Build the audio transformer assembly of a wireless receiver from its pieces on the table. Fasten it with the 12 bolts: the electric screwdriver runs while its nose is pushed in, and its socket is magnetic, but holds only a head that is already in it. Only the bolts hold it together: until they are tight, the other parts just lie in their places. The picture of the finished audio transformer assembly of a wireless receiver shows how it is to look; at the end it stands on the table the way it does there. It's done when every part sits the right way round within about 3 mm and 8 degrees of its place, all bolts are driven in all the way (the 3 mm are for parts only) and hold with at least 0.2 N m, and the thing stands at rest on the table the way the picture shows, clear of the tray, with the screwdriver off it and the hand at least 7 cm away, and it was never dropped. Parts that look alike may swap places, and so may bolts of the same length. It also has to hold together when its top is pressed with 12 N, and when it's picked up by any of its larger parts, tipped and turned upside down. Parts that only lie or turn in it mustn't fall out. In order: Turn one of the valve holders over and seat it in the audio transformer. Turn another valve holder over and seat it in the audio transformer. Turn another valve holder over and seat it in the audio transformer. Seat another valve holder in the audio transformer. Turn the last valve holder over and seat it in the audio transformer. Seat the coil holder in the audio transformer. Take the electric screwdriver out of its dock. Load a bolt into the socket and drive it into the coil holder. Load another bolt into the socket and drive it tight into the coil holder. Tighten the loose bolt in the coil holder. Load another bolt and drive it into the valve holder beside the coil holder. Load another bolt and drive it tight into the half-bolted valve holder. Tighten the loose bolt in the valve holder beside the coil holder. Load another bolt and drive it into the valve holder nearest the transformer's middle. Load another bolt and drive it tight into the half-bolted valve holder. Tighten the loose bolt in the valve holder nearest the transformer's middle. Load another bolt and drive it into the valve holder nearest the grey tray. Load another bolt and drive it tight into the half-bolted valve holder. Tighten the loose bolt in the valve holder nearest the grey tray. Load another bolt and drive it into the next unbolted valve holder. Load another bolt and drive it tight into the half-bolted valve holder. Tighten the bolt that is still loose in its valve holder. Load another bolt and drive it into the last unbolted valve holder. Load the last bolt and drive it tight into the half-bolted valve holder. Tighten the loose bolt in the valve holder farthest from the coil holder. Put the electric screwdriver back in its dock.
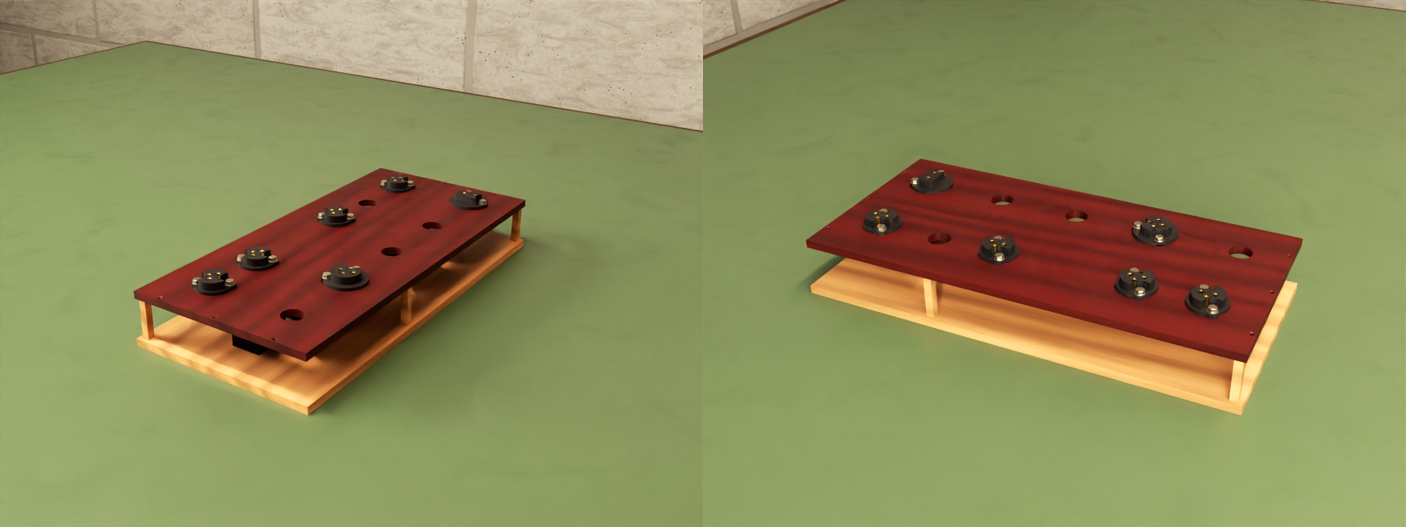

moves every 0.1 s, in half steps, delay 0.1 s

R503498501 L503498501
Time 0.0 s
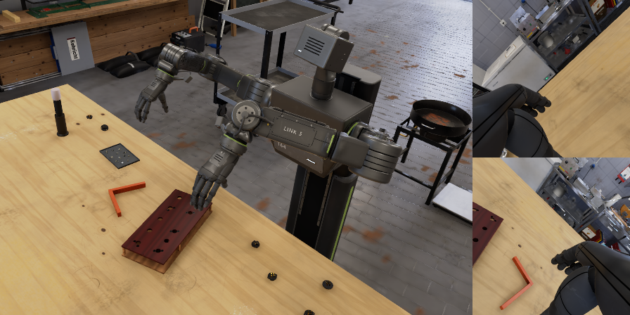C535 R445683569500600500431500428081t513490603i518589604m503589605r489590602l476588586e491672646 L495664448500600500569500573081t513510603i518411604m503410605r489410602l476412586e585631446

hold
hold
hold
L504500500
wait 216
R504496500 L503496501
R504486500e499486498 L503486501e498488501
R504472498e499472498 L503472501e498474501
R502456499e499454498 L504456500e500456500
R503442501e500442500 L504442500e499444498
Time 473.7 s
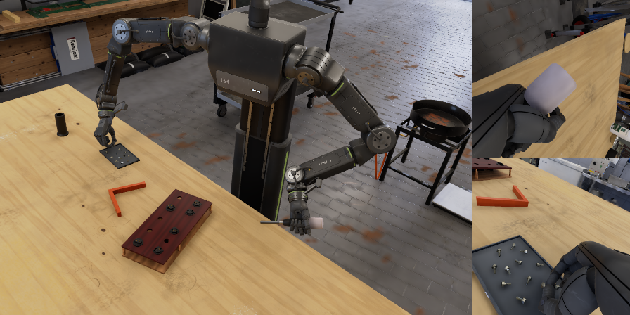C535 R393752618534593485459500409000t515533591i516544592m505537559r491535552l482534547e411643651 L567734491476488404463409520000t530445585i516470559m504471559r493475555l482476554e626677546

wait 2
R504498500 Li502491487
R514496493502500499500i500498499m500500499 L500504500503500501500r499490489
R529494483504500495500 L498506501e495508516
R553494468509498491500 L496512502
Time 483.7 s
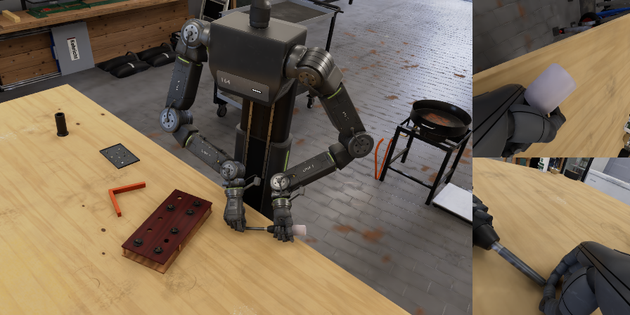C535 R525758517536593490474500404000t515533590i516543591m506538554r491535549l482535544e460701593 L555745494476490403464409518000t530445586i517470559m504471559r492475555l482476554e614690559

L490502503
R501504502
hold
L495498503
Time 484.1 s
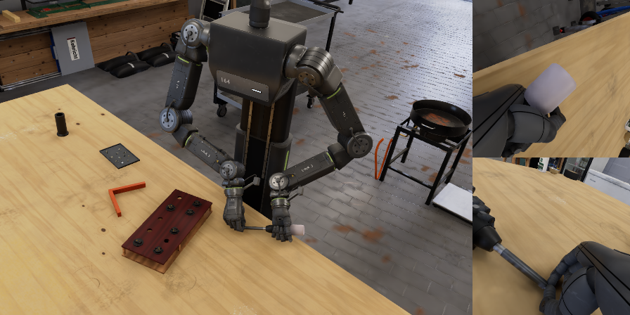C535 R524758517535593490473500404000t514533590i516543591m506538554r491535549l482535544e460701593 L554745494476490404464409518000t530445586i517470559m504471559r492475556l482476554e613691559

L499498503
R504504500 L504496503m500492489r500490488l500491484
Rt501503499i500498499 L509494500
Rt500501500i500499500 L513494500
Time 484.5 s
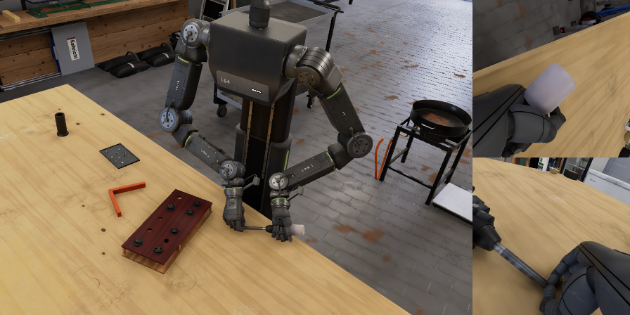C535 R524758517535593490473500404000t514533590i516543591m506538554r491535549l482535544e460701593 L554745494476490403464409518000t530445586i517470559m504471559r493475556l482476554e614691559

Rt500499500i500501500 L517492498
Rt500498500i500502500 L521490496
Rt500498500 L518490495500500500500r499490488
L513492498
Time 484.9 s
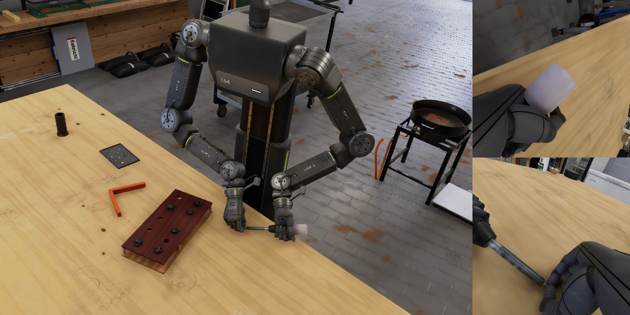C535 R525759516536593490474500404000t514532589i516544591m506538554r491535549l482535544e460701593 L557744494477490403463409519000t530445586i517470559m504471559r493475556l482476554e615689559

Rt500498501 L508496498
Ri499502501 Lt498496497m500491489
Rt500497502
Ri499503502
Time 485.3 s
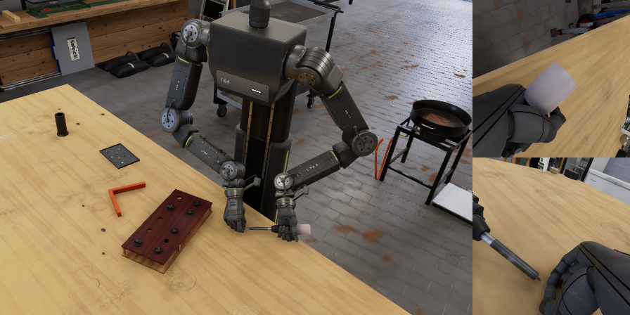C535 R525759516536593490474500404000t514532589i516544590m506538554r491535549l482535544e460701593 L559743493476489403463409519000t530445586i517470559m504471559r493475556l482476554e617688559

Rt500497502 L499498503
Rt500496502i499503502 Lt498496498
Li501490488r498490488
Ri499503502
Rt500497502i499503502
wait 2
Ri499503502
hold
Ri499504502
Rt499498502 Lr499490489
hold
Ll500492483
Lr500490488
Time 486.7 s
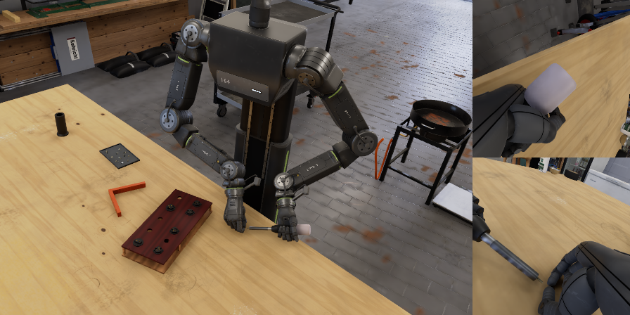C535 R525758516536593490474500404000t514530590i516546592m506538554r491535549l482535544e460701593 L559743493477489403463409519000t530445585i516470559m505471559r492475556l482476554e617688559

hold
Ri499502502
hold
Rt499498501 Li502491487
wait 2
Lt498495498
Ri499502501
Lr499491488
hold
Lt499495496
Ri499501501
R497502504 L501496502
R497498504 L504490503t498495497
R494488501t499496500i499504501 L504480500r498490488
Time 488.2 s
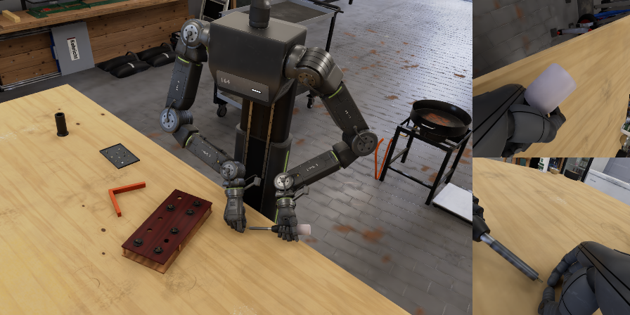C535 R525758516536593490474500404000t514530590i516546592m506538554r491535549l482535544e460701593 L559743493477489403463409519000t530445585i517470559m505471559r493475556l482476554e617688559

R488478499t499495500e484494495 L502470499499502498500
R477466494t500498500i499504500m500500502r500500501l500500501 L485458497493506495500
R462458492t501502500i500501499m500499504r500499504l501498502 L462450497488512490500e492506511
R444450488m500500505r500500503l500499502 L434444494484518486500
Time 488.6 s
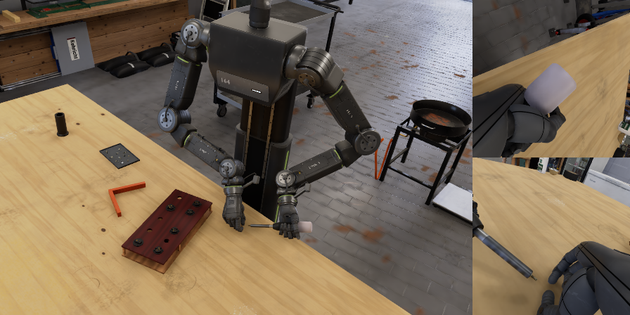C535 R523755516536593491474500404005t513526590i515550593m506538555r491535549l482535544e458700593 L559739493475489404462410520000t530445585i517470559m505471559r492475556l482476554e619686558

R432444486t501502500m500500505r500501503 L411438489479522481500r499490488
R424438483m500500502r500500502l500500501e432470494 L400432489477524481500m501491490e458532492
R423436481m500500502l500500501 L395430489474526480500l500491483
R425436480l500500501 L394430491475526481500
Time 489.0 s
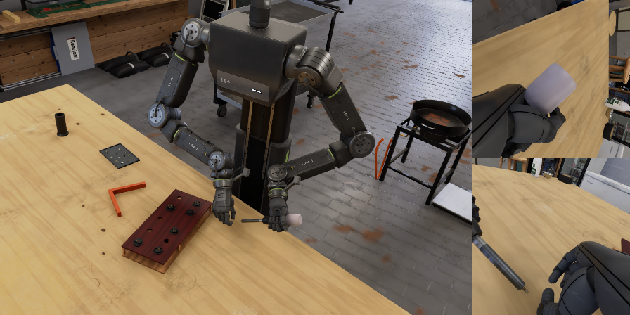C535 R515748514536593490473500404002t515529590i515550592m506537560r492536552l482534546e448697592 L548731491465483408458415532000t530445585i517470559m505471559r492475556l482476554e614690558

R426438479m500500502r500500501l500500501 L394430491474526480500
R426440482r500500501l500500501e439460495 L394430491476526479500
R425442485497502499500r500499502l501499502 L395430489476526479500m499491489r500490488
R425442485r500499501l501499502 L394430487476528479500
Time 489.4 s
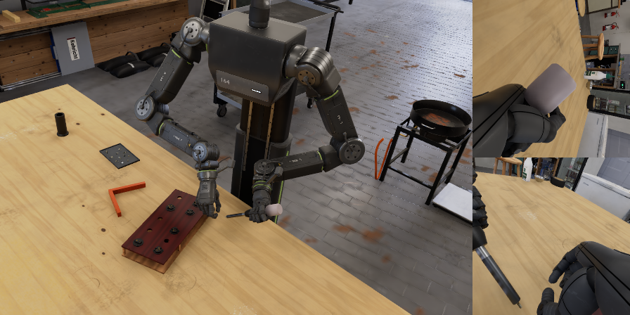C535 R500736510536593490473500404002t515529590i515550592m506537562r492535554l482533548e438691591 L527717489448474419454428552000t530445585i517470559m505471559r492475556l482476554e606695555

R426440484l500500501 L393430488474528480500
R428438483500500500500l500500501 L391432489474528480500
R428440483 L388434488474528480500e440514441
R428446483e450450499 L385446487476528479500
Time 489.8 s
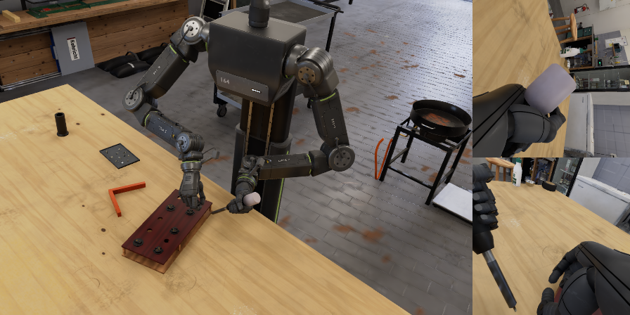C535 R489727507536593489473499404002t515529590i515550592m506537562r492534555l482533549e428684592 L511707487435470430455441567000t530445585i517470559m505471559r493475556l482476554e597699548

R426458482 L384460485475528477500
R424482483 L381478487475530477500
R423510486 L379492488472530476500r499490488
R422532484 L378500491472532476500
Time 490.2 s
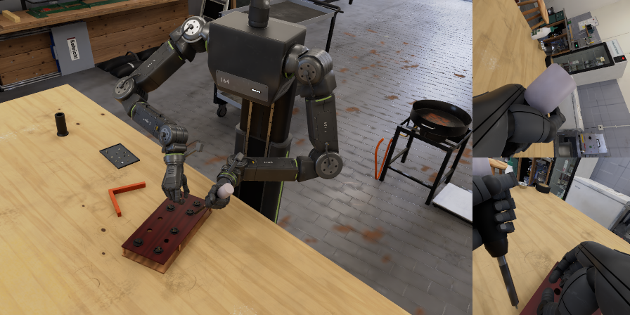C535 R475719503536593490473500404002t515529590i515550592m506537562r492534555l482533550e421677592 L488698485420470448461460583000t530445585i517470559m505471559r493475556l482476554e585700539

R422546484 L381502491473532473500
R425552480 L383502491473530473500
R426552479 L384502488473530473500
R428552478 L380500485474530475500r498490488
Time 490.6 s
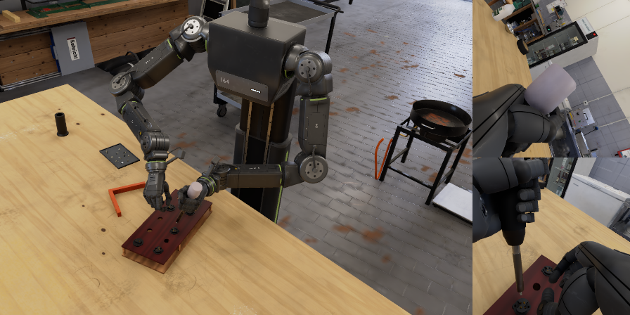C535 R462726500536593490473500404002t515529590i515550592m506537562r492534555l482533550e418674594 L467699484409474468472480594000t530445585i517470559m505471559r493475555l482476554e572699531

R428554478 L377498484474530475500
R426554479 L381496487474530475500
R423556481 L390496487476528474500
R422554484 L411500489479524477500
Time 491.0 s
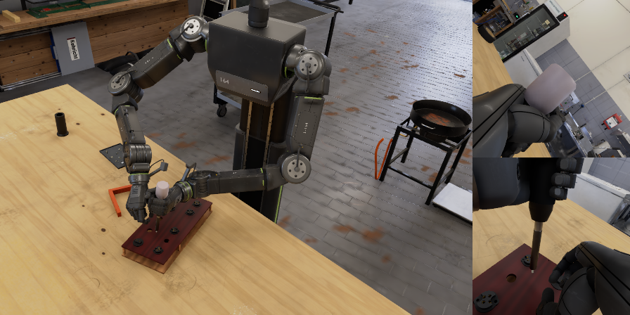C535 R449735496536593490473500404002t515529590i515550592m506537562r492534555l482533550e418673592 L446699482402483487487499599000t530445585i517470559m504471559r492475555l482476554e557695523

R424552483 L436506493485518483500
R426550482 L462514497492512488500
R429548480 L483520498
R439542482 L496522500r499490488
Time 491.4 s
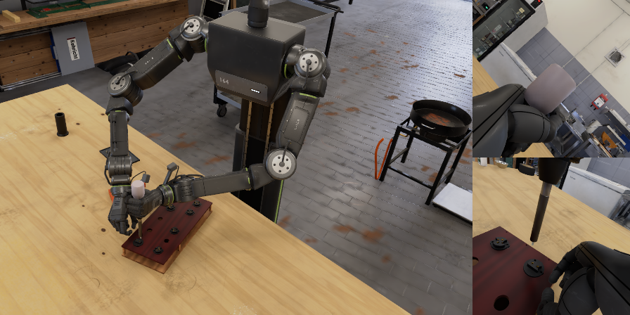C535 R436745493537593490473500404002t515529590i515550592m506537562r492534555l482533550e419672587 L433700481400491500499510600000t530445585i517470559m504471559r492475555l482476554e546689518

R455532487 L501518502m500491490
R472520494
L503504501499500498500
L503500501
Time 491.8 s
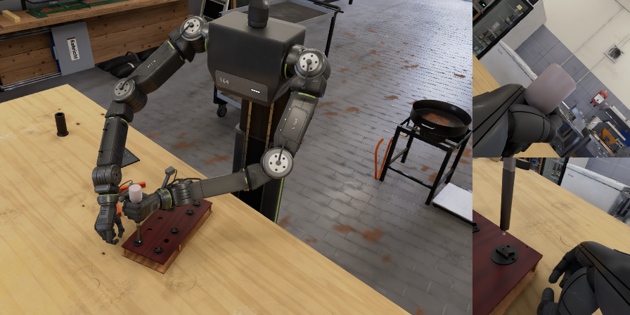C535 R427751490536593490473500404002t515529590i515550592m506537562r492534555l482533550e424674582 L432703481400493501501510599000t530445585i517470559m505471559r492475555l482476554e544689519

Ll501491483
L503498501499500498500
Li501490488
Ll500491483
Lr500490489
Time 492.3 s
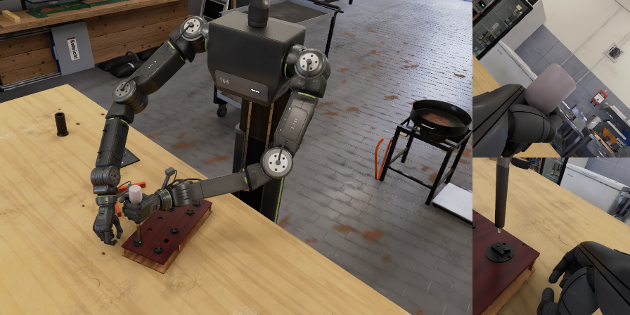C535 R426752490536593490473500404002t515529590i515550592m506537562r492534555l482533550e424674581 L432704481400493501501511599000t530445585i516470559m505471559r492475555l482476554e544689519

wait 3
Lt498496498
hold
Lr499490488
hold
Li502491487
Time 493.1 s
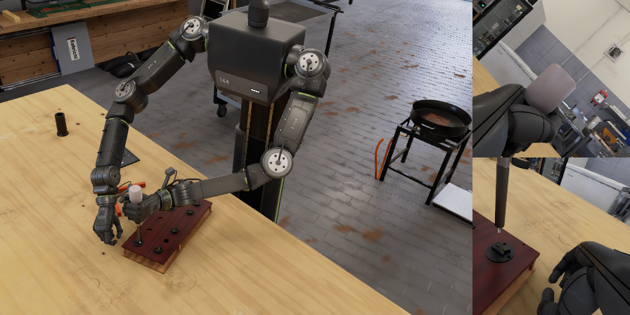C535 R426752490536593490473500404002t515529590i515550592m506537562r492534555l482533550e424674581 L432704481400493501501511599000t530445586i516470559m505471559r493475556l482476554e544689519

hold
Lr498490488
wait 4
Ll499492484
hold
hold
L500500504t499496497
L496504506r499490488l500491484
L495506507
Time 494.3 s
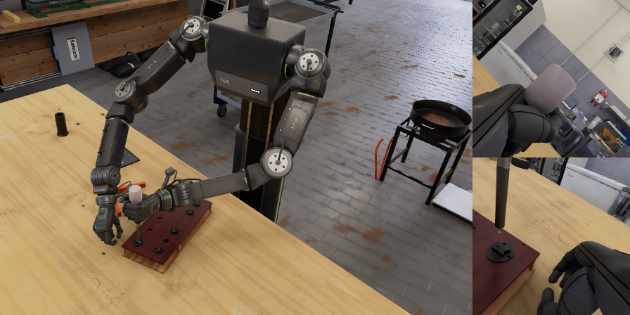C535 R426752490536593490473500404002t515529590i515550592m506537562r492534555l482533550e424674581 L432704481400493501501511599000t530445586i517470559m505471559r492475555l482476554e544689519

L492508506
L492508506
L493508504
L496504505t498496498
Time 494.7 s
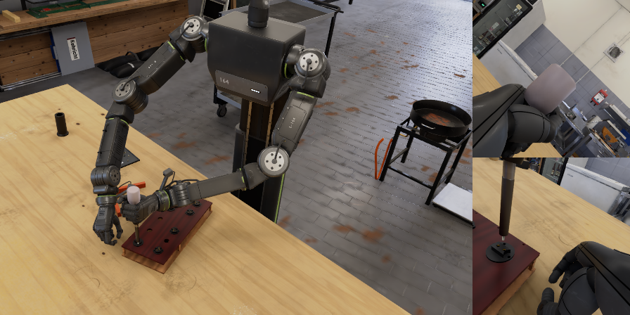C535 R426752490536593490473500404002t515529590i515550592m506537562r492534555l482533550e424674581 L430706482400493501501511599000t530445585i517470559m505471559r492475555l482476554e542688519

L499504503r500490488
L501502502
Ll501491484
hold
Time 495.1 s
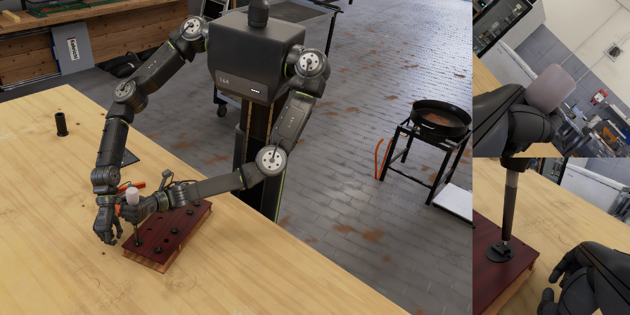C535 R426752490536593490473500404002t515529590i515550592m506537562r492534555l482533550e424674581 L429707482400493501501511599000t530445585i517470559m505471559r493475555l482476554e540688520

hold
L503500501
hold
Lr499490488
L503498501
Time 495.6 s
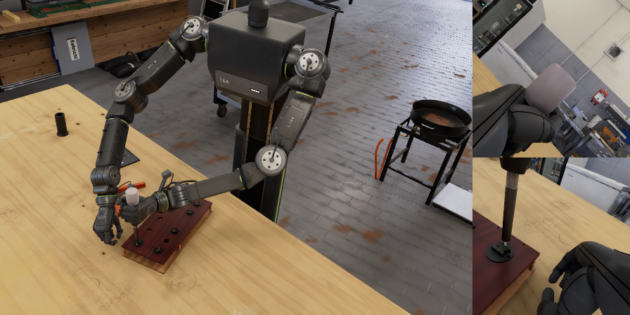C535 R426752490536593490473500404002t515529590i515550592m506537562r492534555l482533550e424674581 L429707482400493501501511599000t530445585i517470559m505471559r493475555l482476554e540688520

hold
L504498503l500491484
L502498504m500492489r498490489
hold
L501500502i501491487
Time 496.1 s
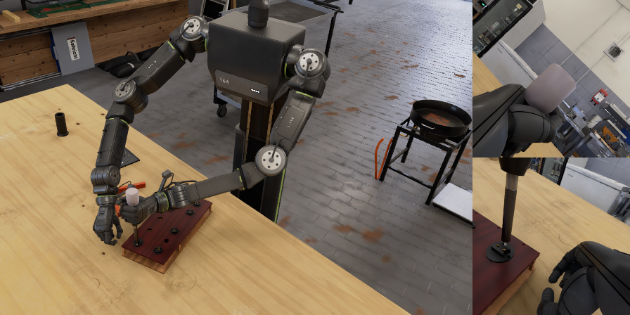C535 R426752490536593490473500404002t515529590i515550592m506537562r492534555l482533550e424674581 L429708482400493501501511599000t530445585i517470559m505471559r492475556l482476554e540688520

L502500499
hold
L504500500l499492484
hold
hold
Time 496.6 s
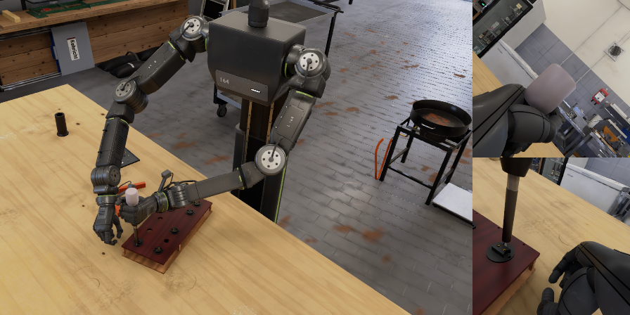C535 R426752490536593490473500404002t515529590i515550592m506537562r492534555l482533550e424674581 L429708482400494501501511599000t530445585i516470559m505471559r492475556l482476554e539688520

R503498501
Lm500491490
Lr499490488l500491484
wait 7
L504498500l500491484
L504496500r500490488
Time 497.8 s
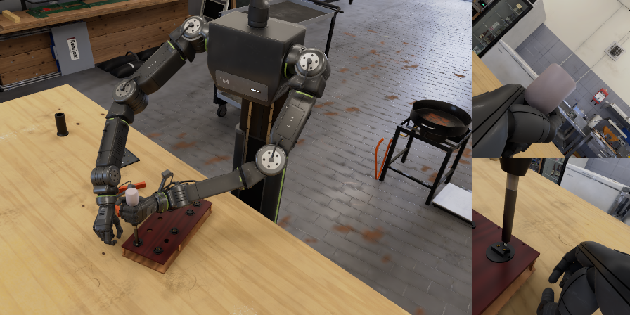C535 R426752490536593490473500404002t515529590i515550592m506537562r492534555l482533550e424674581 L429708482400494501501511599000t530445585i516470559m505471559r492475556l482476554e539688520

L504494500
L503492501
hold
hold
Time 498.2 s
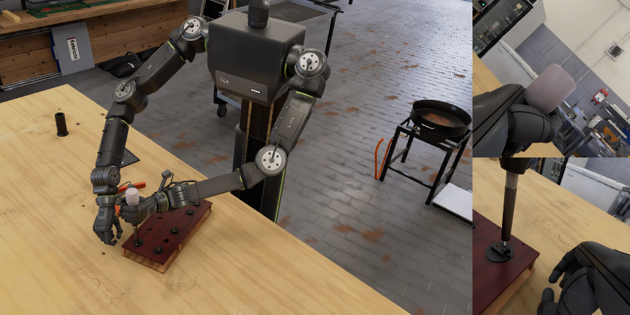C535 R426752490536593490473500404002t515529590i515550592m506537562r492534555l482533550e424674581 L429707482400494501501510599000t530445585i516470559m505471559r493475556l482476554e540688520

Lr499490488
Lm499491490l501491483
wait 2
Li502491488
hold
Lr498490488
Ll500491484
hold
Lm500491490
hold
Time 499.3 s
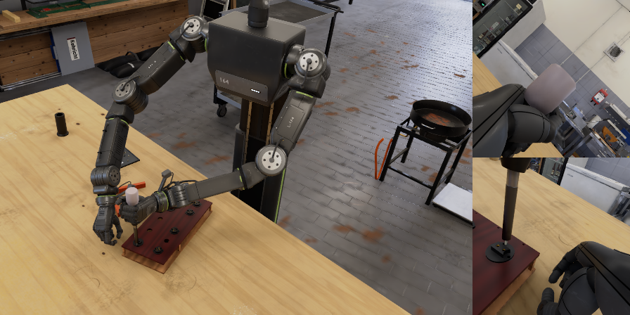C535 R426752490536593490473500404002t515529590i515550592m506537562r492534555l482533550e424674581 L429707482400493501501511599000t530445585i517470559m504471559r492475555l482476554e540688520

hold
hold
hold
Lr499490488
Lm501491489
Ll499492484
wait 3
Ll500491484
Lm499491490
L507498501
Lr500490488
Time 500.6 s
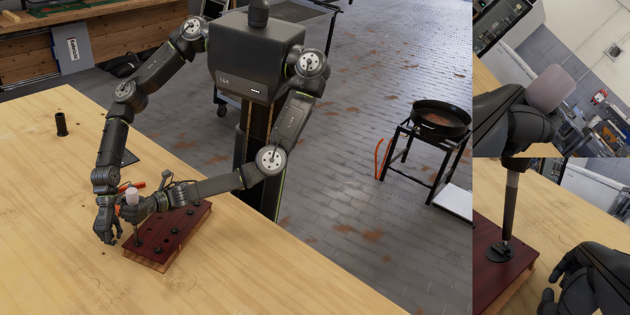C535 R426752490536593490473500404002t515529590i515550592m506537562r492534555l482533550e424674581 L429707482400493501501511599000t530445585i517470559m505471559r492475555l482476554e540688520

L506500499
hold
hold
L501498502
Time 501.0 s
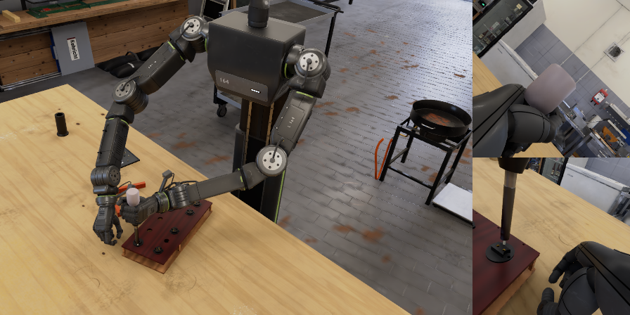C535 R426752490536593490473500404002t515529590i515550592m506537562r492534555l482533550e424674581 L430707482400493501501511599000t530445585i517470559m504471559r493475556l482476554e540688520

hold
Lr499490488
L503498501l501491484
Lt499496498
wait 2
L504498503
Lr498490488
L504498500l500491484
L502500499m500491489
hold
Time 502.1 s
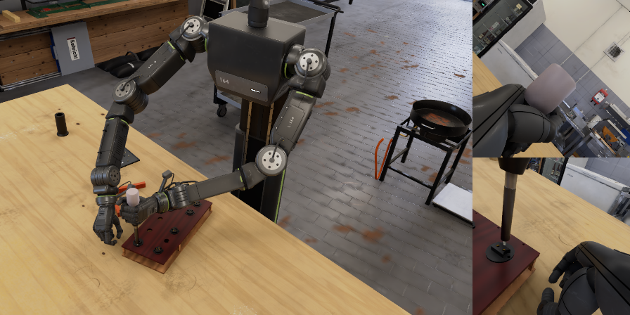C535 R426752490536593490473500404002t515529590i515550592m506537562r492534555l482533550e424674581 L430708482400493501501511599000t531445586i517470559m504471559r492475555l482476554e540688520

L501500502
hold
Li501491487
L504500503
Lt498496497
Ll499492484
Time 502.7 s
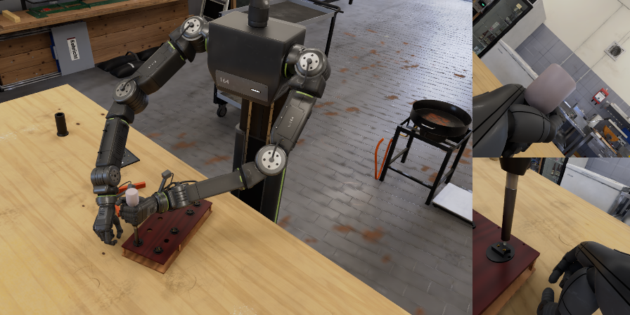C535 R426752490536593490473500404002t515529590i515550592m506537562r492534555l482533550e424674581 L429708482400494501501511599000t531445586i517470559m505471559r492475555l482476554e540688520

hold
Lr499490489
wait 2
Ll500491484
L504498500
L504494500
L504492500
hold
Lr500490488
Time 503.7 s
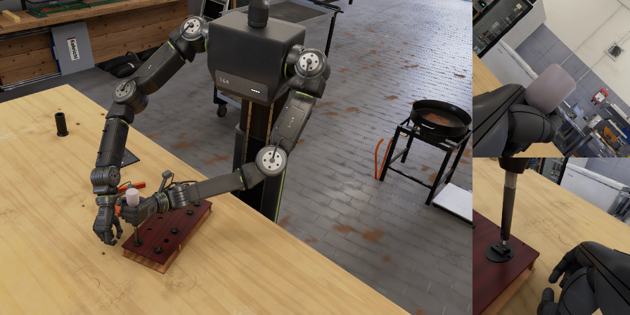C535 R426752490536593490473500404002t515529590i515550592m506537562r492534555l482533550e424674581 L430707481400494501501511599000t530445585i516470559m505471559r492475556l482476554e540688520

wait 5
Lr499490488l501491484
hold
hold
hold
Li502490488m501491490
Lr498490488
Ll500491484
hold
hold
Lm499491489
hold
Lt498496498
hold
hold
Lr499490488l499492484
hold
L504498503
L504500503
Ll500491484
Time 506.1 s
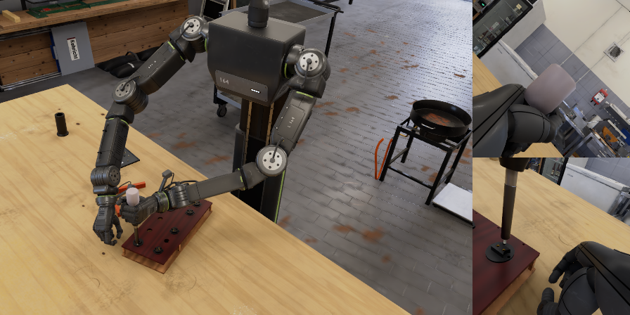C535 R426752490536593490473500404002t515529590i515550592m506537562r492534555l482533550e424674581 L430707482400493501501511599000t530445585i517470559m504471559r492475556l482476554e540688520

hold
L503498501i501491487
hold
hold
Lr500490488
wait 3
L504498503
L504500503m500491490l501491484
L503500505r499490488
L502498504
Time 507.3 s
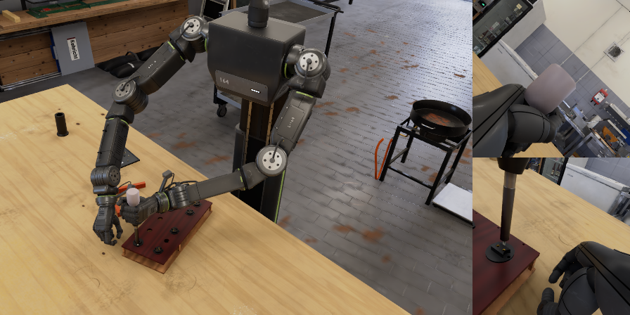C535 R426752490536593490473500404002t515529590i515550592m506537562r492534555l482533550e424674581 L430708482400493501501511599000t530445585i516470559m505471559r493475556l482476554e540688520

L501500502
hold
L502500499l500491484
hold
Lr498490488
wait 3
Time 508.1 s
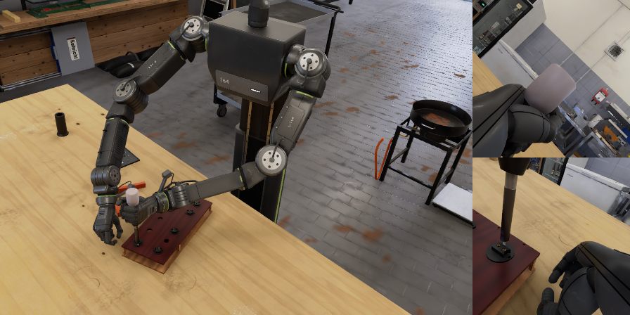C535 R426752490536593490473500404002t515529590i515550592m506537562r492534555l482533550e424674581 L429708482400494501501510599000t530445585i516470559m505471559r492475556l482476554e540688520

hold
hold
Li502491488l499492484
hold
hold
hold
L504498500t499499500r499490488l500491484
L504492500t499500500
L504490500
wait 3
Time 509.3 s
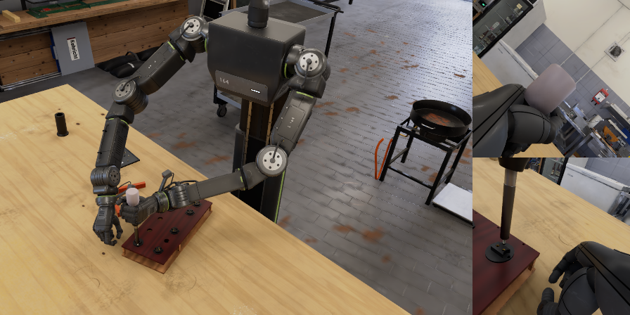C535 R426752490536593490473500404002t515529590i515550592m506537562r492534555l482533550e424674581 L430707481400494501501510599000t530447586i517470559m505471559r492475556l482476554e540688520

hold
hold
Lr500490488
Lm500492489
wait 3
Ll501491484
hold
hold
Lr499490488
Li501491487l500491484
hold
Lm500491490
Lr498490489
Lt498498499i501490488
hold
Lt498497499
hold
